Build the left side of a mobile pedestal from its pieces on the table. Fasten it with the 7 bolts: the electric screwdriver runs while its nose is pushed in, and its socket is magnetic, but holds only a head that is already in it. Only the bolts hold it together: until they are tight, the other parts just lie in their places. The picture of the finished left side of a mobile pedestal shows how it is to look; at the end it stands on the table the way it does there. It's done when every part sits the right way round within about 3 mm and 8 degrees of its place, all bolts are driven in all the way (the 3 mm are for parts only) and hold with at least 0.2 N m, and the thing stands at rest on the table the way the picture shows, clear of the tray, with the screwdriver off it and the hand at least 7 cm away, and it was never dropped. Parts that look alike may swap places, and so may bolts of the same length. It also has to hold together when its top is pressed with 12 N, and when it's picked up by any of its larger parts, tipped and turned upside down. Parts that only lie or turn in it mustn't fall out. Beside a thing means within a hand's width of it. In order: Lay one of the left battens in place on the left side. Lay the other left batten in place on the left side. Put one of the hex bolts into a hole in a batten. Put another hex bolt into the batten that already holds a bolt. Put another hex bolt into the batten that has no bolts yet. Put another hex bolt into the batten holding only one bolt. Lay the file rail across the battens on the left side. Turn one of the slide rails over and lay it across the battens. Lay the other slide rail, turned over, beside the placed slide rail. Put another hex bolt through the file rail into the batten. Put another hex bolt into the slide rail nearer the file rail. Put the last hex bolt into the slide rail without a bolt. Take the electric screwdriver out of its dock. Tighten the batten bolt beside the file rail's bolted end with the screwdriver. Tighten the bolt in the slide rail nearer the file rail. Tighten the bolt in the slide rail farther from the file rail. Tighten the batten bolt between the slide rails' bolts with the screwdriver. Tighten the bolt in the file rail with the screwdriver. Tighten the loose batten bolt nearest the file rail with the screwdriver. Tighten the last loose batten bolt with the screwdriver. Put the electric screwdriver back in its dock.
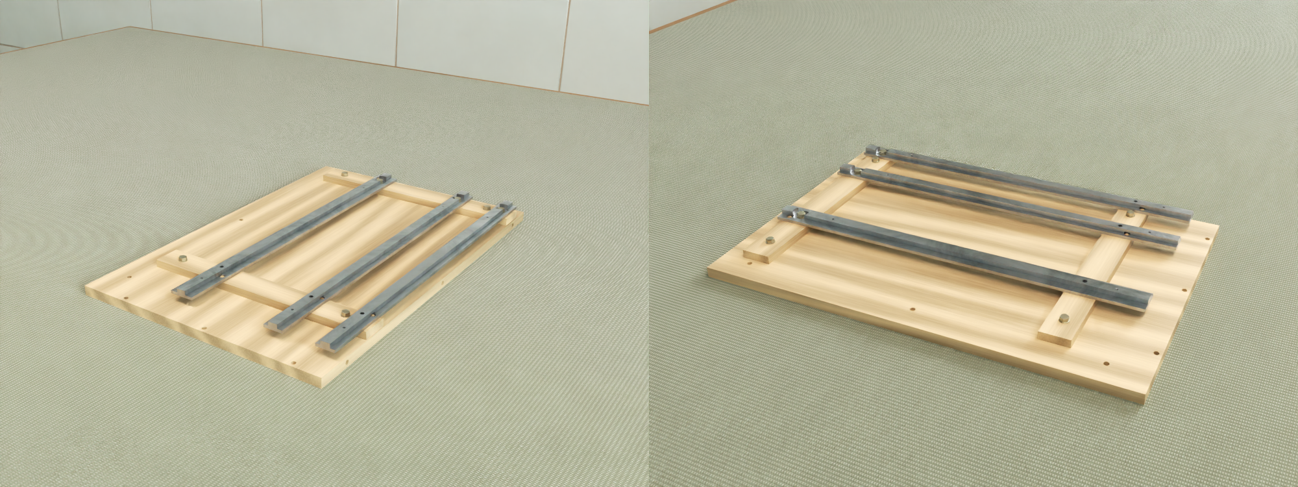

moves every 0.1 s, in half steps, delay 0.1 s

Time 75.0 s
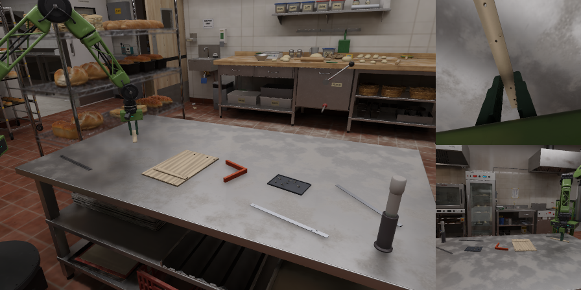C522 R383639620500600498404500473021e328479589

R542500478500534500500
R557502468500548500500
R570504463500558500500
R578504462500564500500
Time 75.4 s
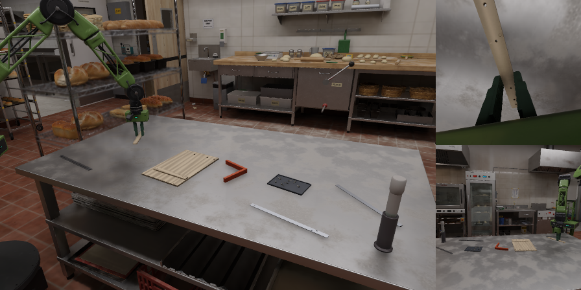C522 R393639614499600499400499503021e333481585

R578504462500564500500
R578504461500564500500
R577504458498566498500
R577502456498566498500
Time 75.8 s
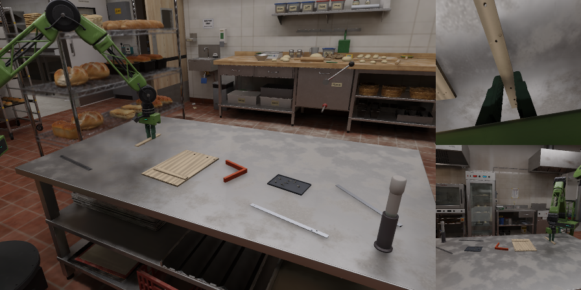C522 R411640606498600499414499551021e342487578

R579500459500566500500
R581500459500566500500
R579498459500566498500
R579500459500566498500
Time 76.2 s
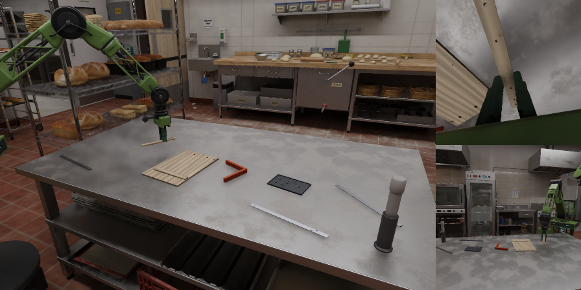C522 R429640596498600499451500587021e350494571

R579500457500566500500
R577502458500564500500
R578502461500564498500
R576502462500566498500
